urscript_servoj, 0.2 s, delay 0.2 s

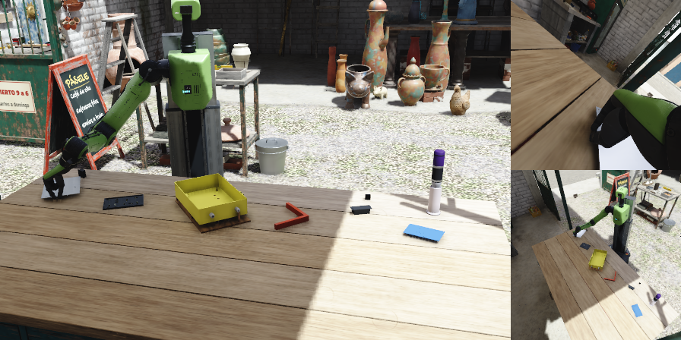R joints 22 40 78 -103 87, 465 -552 775, 1 0 -100, -22 -98 0, 0, tips 12 38 124, 16 55 125, 6 43 74, -10 40 66. Torso joints 618. Base. Camera 2413 -6 1590, -92 11 -37, 13 99 -3
servoj([0.3784, 0.7056, 1.3651, -1.7892, 1.5155])
rq_move(255)
set_thumb([0.012, 0.038, 0.124])
set_index([0.016, 0.055, 0.125])
set_middle([0.006, 0.043, 0.074])
set_ring([-0.010, 0.040, 0.066])
set_torso([0.618])
set_base([0.000, 0.000, 0.0000])

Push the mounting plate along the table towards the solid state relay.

servoj([0.3714, 0.7093, 1.3692, -1.8491, 1.5901])
rq_move(254)
set_thumb([0.014, 0.038, 0.124])
set_index([0.015, 0.057, 0.125])
set_base([0.000, 0.000, 0.0005])
